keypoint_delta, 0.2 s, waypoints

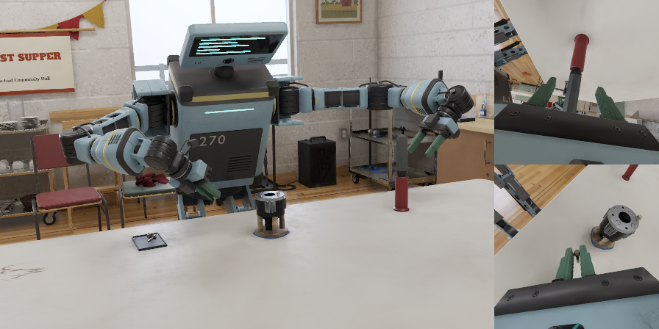R -113 369 1417, 59 68 44, 78 -34 -52, 13. L 527 305 1597, -66 71 -26, 36 0 -93, 75. Base. Camera 1247, -1 20 98, 100 5 0

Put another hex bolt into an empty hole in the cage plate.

R539501505552454494525463500 L500499500500501500500501501 B500500500
